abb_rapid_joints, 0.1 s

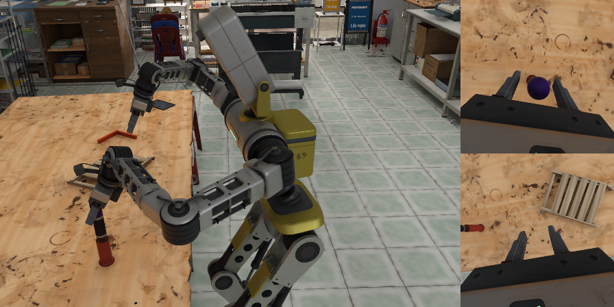R joints 120 71 -97 123 -91 90 -123, 418 -290 1048, 42 -4 -91, -10 -100 0, 44. L joints 82 28 -77 97 63 -82 49, 541 60 943, 45 -15 -88, -31 -95 0, 66. Torso joints 357. Base. Camera 372 1130 1664, -19 -86 -47, -97 23 -2
T_ROB_R: MoveAbsJ [120.3,71.0,-96.6,123.3,-90.8,89.6,-122.7], vmax, fine, tool0;
T_ROB_R: g_MoveTo 43.9;
T_ROB_L: MoveAbsJ [82.2,28.0,-76.5,96.6,63.2,-81.6,48.7], vmax, fine, tool0;
T_ROB_L: g_MoveTo 65.9;
Set_torso [356.5];
Set_base [0.0,0.0,0.0];

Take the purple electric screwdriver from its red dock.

T_ROB_L: MoveAbsJ [81.7,27.6,-77.0,95.7,62.4,-80.9,48.4], vmax, fine, tool0;
Set_base [0.0,0.1,0.0];
